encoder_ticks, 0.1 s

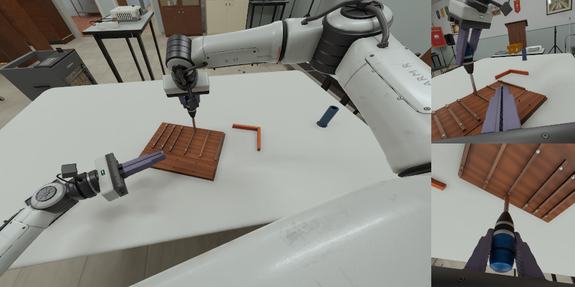R joints 104 20 -105 85 -109 74 -99, 630 -100 157, 53 -10 -84, 19 98 0, 37. L joints 20 48 -39 104 128 -39 99, 458 51 106, 26 -96 -13, -96 -26 0, 2. Torso joints 288. Base. Head -20 50. Camera 142 -26 492, 60 -22 -77, -34 -94 0
3227,2275,850,3020,810,2884,922,37,2278,2591,1607,3235,3505,1604,3172,2,288,0,0,2048,1821,2618

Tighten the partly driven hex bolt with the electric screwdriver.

3245,2262,819,3067,766,2892,987,27,2279,2591,1606,3233,3505,1604,3172,0,287,0,0,2048,1821,2618
